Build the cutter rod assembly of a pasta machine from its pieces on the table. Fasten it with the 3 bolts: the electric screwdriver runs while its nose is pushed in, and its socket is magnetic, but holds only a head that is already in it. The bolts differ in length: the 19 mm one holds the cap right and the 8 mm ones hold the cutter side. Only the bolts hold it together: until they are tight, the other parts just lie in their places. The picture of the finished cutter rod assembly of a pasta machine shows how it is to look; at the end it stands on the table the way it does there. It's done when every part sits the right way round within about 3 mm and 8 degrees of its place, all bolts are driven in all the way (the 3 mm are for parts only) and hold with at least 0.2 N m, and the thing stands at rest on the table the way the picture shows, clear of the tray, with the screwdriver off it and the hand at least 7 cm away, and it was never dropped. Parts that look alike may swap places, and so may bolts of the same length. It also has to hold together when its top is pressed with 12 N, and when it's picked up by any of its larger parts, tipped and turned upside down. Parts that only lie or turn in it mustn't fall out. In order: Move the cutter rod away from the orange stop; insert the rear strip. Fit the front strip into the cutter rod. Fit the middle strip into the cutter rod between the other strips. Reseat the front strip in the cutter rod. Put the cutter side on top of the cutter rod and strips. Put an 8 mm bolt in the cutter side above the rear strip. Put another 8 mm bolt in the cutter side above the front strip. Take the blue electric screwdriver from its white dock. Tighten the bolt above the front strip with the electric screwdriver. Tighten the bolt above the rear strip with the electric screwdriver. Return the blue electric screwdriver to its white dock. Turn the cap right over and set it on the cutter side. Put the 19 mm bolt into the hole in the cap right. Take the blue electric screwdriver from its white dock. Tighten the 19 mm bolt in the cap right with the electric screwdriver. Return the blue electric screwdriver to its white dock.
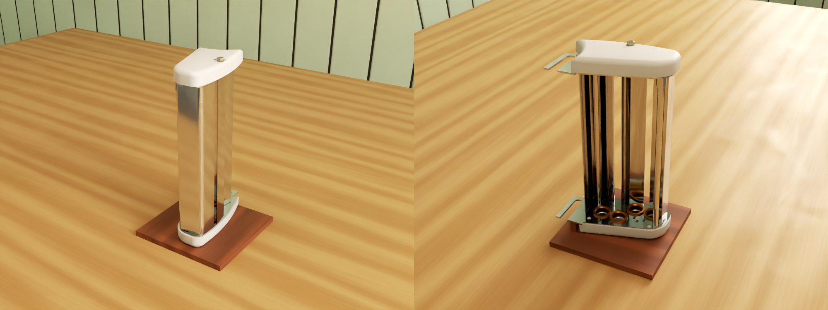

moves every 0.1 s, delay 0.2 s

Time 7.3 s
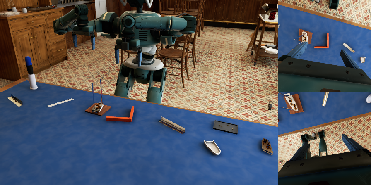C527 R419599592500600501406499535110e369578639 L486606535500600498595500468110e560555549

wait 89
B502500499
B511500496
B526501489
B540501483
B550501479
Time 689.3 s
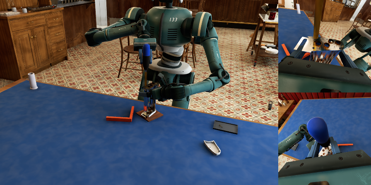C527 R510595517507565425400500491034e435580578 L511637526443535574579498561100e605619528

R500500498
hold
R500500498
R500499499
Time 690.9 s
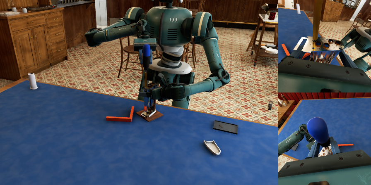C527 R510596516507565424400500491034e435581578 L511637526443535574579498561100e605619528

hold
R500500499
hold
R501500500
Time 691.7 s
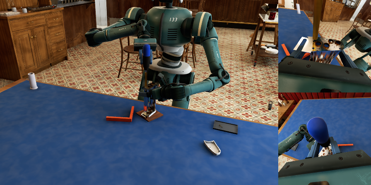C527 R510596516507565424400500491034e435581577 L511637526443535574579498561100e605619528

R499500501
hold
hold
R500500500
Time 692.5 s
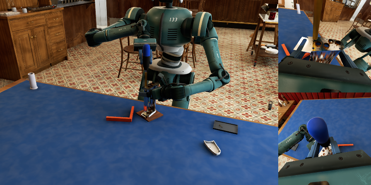C527 R510596516507565424400500491034e435581578 L511637526443535574579498561100e605619528

hold
hold
hold
hold
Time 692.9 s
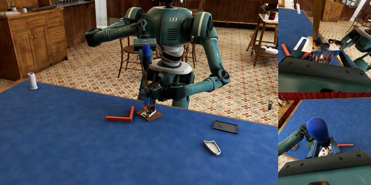C527 R510596516507565424400500491034e435581578 L511637526443535574579498561100e605619528

hold
hold
hold
hold
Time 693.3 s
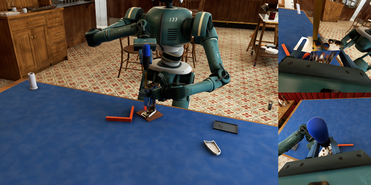C527 R510596516507565424400500491034e435581578 L511637526443535574579498561100e605619528

hold
hold
hold
hold
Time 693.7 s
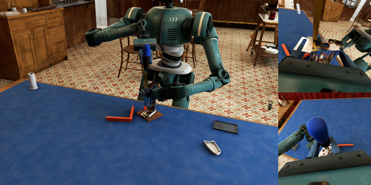C527 R510596516507565424400500491034e435581578 L511637526443535574579498561100e605619528

hold
hold
hold
hold
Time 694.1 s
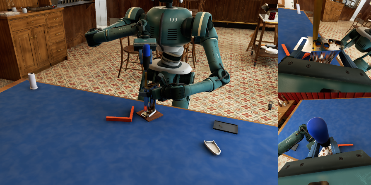C527 R510596516507565424400500491034e435581578 L511637526443535574579498561100e605619528

hold
hold
hold
hold
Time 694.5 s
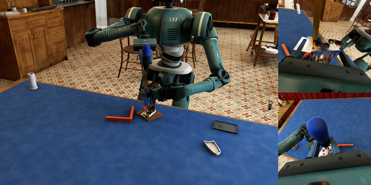C527 R510596516507565424400500491034e435581578 L511637526443535574579498561100e605619528

hold
hold
hold
hold
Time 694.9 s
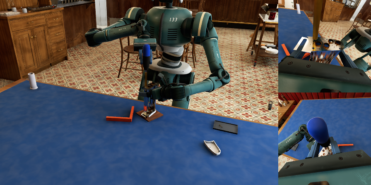C527 R510596516507565424400500491034e435581578 L511637526443535574579498561100e605619528

hold
hold
hold
hold
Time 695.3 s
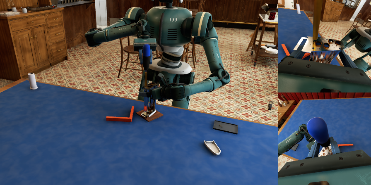C527 R510596516507565424400500491034e435581578 L511637526443535574579498561100e605619528

hold
hold
hold
hold
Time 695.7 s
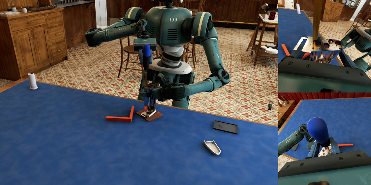C527 R510596516507565424400500491034e435581578 L511637526443535574579498561100e605619528

hold
hold
hold
hold
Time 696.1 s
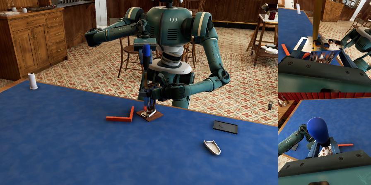C527 R510596516507565424400500491034e435581578 L511637526443535574579498561100e605619528

hold
hold
hold
hold
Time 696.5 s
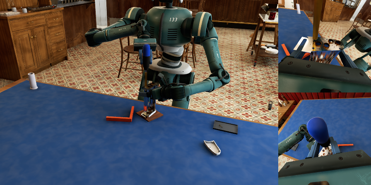C527 R510596516507565424400500491034e435581578 L511637526443535574579498561100e605619528

hold
hold
hold
hold
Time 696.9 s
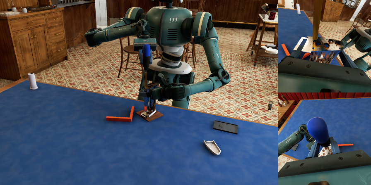C527 R510596516507565424400500491034e435581578 L511637526443535574579498561100e605619528

hold
hold
hold
hold
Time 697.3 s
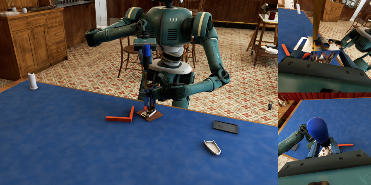C527 R510596516507565424400500491034e435581578 L511637526443535574579498561100e605619528

hold
L500500500500500500497
R500501500 L500500500500499500500
L500500500500498500500
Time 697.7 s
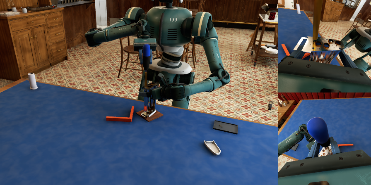C527 R510596516507565424400500491034e435581578 L511637526443535574579498561100e605619528

R500503500 L500500500500498500500
R500504500
R500505500
R500505499 L500500500500500500497
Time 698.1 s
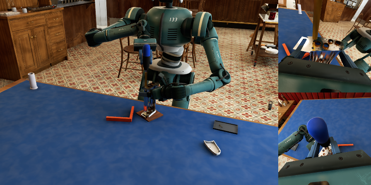C527 R510596517507565424400500491034e435581578 L511637526442535573577498563097e606619529

R500505499
L500500499500500500497
hold
L500500499500500500497
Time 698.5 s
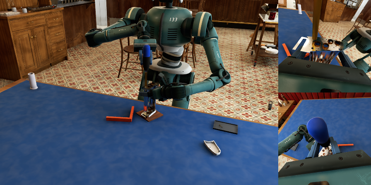C527 R510596516507565424400500491034e435581578 L511637526441535573577498563091e606619529

hold
R499504500 L500500500500500500497
hold
L500501500500500500497
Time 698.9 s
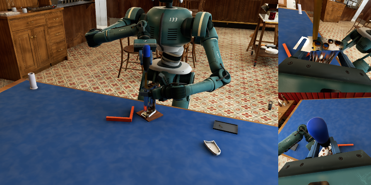C527 R510596517507565424400500491034e435582578 L511637526441535573577498563085e606619529

R500504499
hold
R500504499
hold
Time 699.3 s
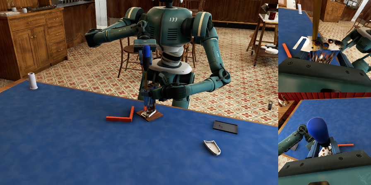C527 R510597517507565424400500491034e435582578 L511637526441536573577498563082e606619529

hold
hold
hold
hold
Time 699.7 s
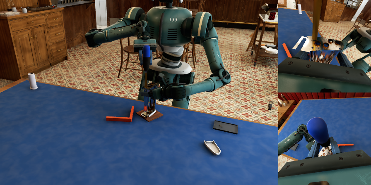C527 R510597516507565424400500491034e435582578 L511637526441536573577498563082e606619529

hold
R500504500
hold
hold
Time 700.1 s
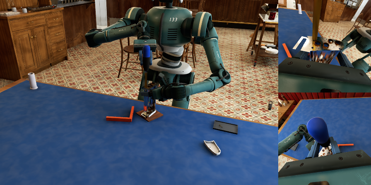C527 R510597517507565424400500491034e435582578 L511637526441536573577498563082e606619529

hold
R499504499
hold
hold
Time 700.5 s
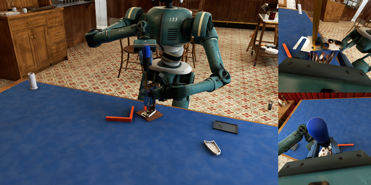C527 R510597517507565424400500491034e435582578 L511637526441536573577498563082e606619529

R499504500
hold
hold
R500504499
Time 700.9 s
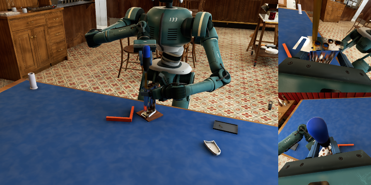C527 R510597517507564424400501491034e435582578 L511637526441536573577498563082e606619529

hold
hold
hold
hold
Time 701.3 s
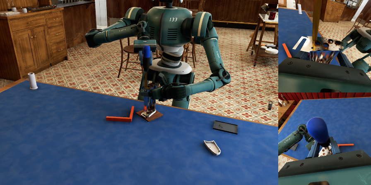C527 R510597517507565424400500491034e435582578 L511637526441536573577498563082e606619529

hold
hold
hold
hold
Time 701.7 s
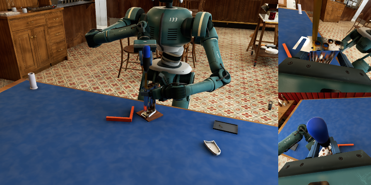C527 R510597517507565424400500491034e435582578 L511637526441536573577498563082e606619529

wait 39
L500500500500500500497
hold
L500500499500500500497
hold
L500500500500500500497
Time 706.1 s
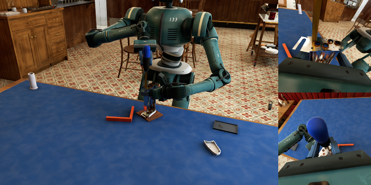C527 R510597517507565424400500491034e435582578 L511637526441536573577498563077e606619529

hold
L500500500500500500497
hold
hold
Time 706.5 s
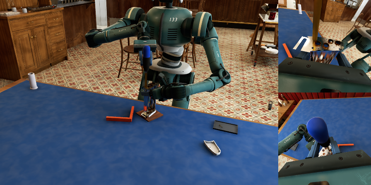C527 R510597516507565424400501491034e435582578 L511637526441536573577498563075e606619529

hold
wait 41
R499502499
R499500499
R500499500
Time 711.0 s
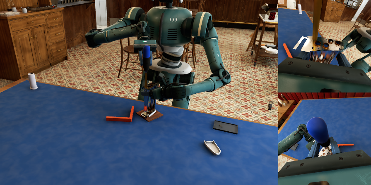C527 R510597516507565424400501491034e435582578 L511637526441536573577498563075e606619529

R500498500
R500498500
R499497500
R499496500
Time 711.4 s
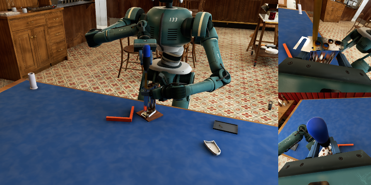C527 R510596516507565424400500491034e435581578 L511637526441536573577498563075e606619529

R500495500
R500494500
R501494501
R504493503
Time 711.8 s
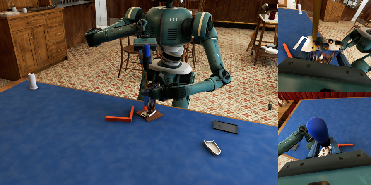C527 R510595516507565425400500491034e435581577 L511637526441536573577498563075e606619529

R508492505
R513494508
R518497511
R520499513e515496487
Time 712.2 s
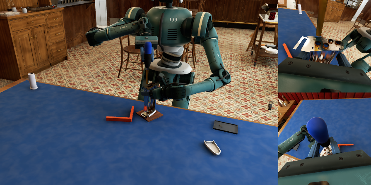C527 R513592518507565425400500491034e438579575 L511637526441536573577498563075e606619529

R521499513
R518500511
R515500509
R508500506
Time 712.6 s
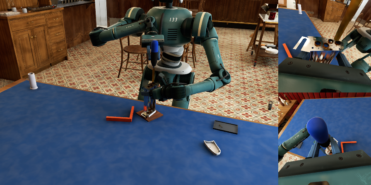C527 R522592523507565424400500491034e444578569 L511637526441536573577498563075e606619529

R503499502
hold
R500499500
hold
hold
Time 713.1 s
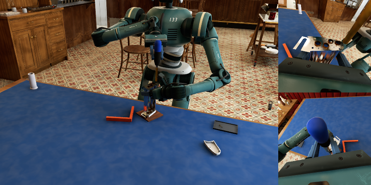C527 R524592525507565425400500491034e446578568 L511637526441536573577498563075e606619529

hold
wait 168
R502500499
R503501498
R502502499
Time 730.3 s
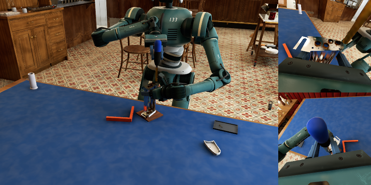C527 R524593525507565425400500491034e447578568 L511637526441536573577498563075e606619529

R500502500
hold
R500500500
hold
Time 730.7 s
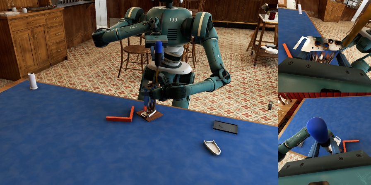C527 R525594524507565425400500491034e447579568 L511637526441536573577498563075e606619529

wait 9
R500500500
R500501500
hold
R500501501
R500501501
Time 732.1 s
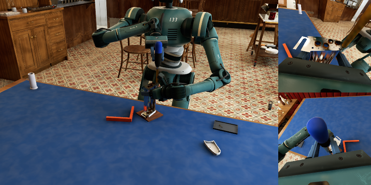C527 R525594524507565425400500491034e447579568 L511637526441536573577498563075e606619529

hold
R500501500
hold
hold
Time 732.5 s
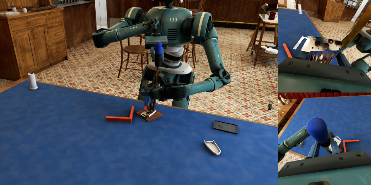C527 R525595524507565425400500491034e447580568 L511637526441536573577498563075e606619529

R499500501
hold
R500500500
hold
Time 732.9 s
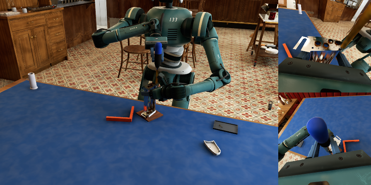C527 R524595524507565425400500491034e446580568 L511637526441536573577498563075e606619529

hold
hold
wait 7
R500500501
R499500502
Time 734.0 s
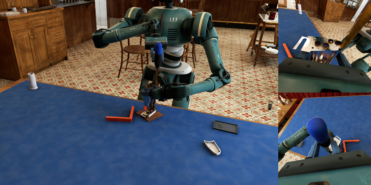C527 R525595524507565425400500491034e447580568 L511637526441536573577498563075e606619529

hold
R499500502
hold
R499501502
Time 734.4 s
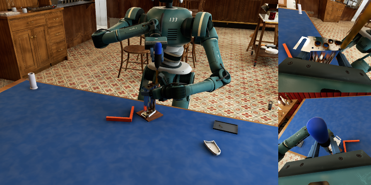C527 R524595525507564424400501491034e446580568 L511637526441536573577498563075e606619529

hold
hold
R499501501
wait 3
R500500500
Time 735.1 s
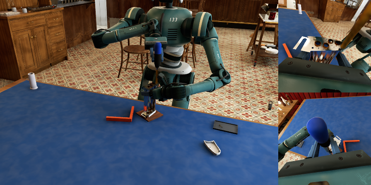C527 R524595525508564424400501491034e446580569 L511637526441536573577498563075e606619529

hold
R500501500
R499501501
hold
hold
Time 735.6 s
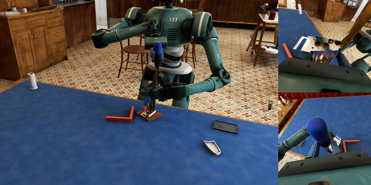C527 R524595525508564424400501491034e446580569 L511637526441536573577498563075e606619529

R499501501
hold
R499501500
hold
R500501500
R500501501
hold
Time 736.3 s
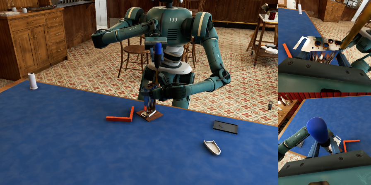C527 R524595525508564424400501491034e446580569 L511637526441536573577498563075e606619529

hold
R499501502
hold
R499501501
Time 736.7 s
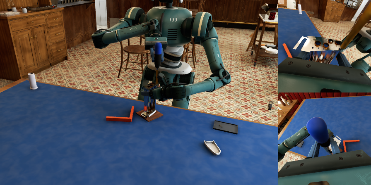C527 R524595525507564424400501491034e446580569 L511637526441536573577498563075e606619529

hold
hold
hold
hold
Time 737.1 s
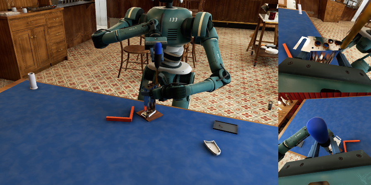C527 R524595525508564424400501491034e446581569 L511637526441536573577498563075e606619529

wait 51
R499500500
hold
hold
R499500501
hold
hold
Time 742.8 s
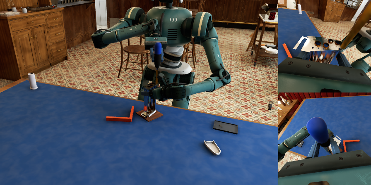C527 R524595525508564424400501491034e446581569 L511637526441536573577498563075e606619529

hold
R499500501
hold
hold
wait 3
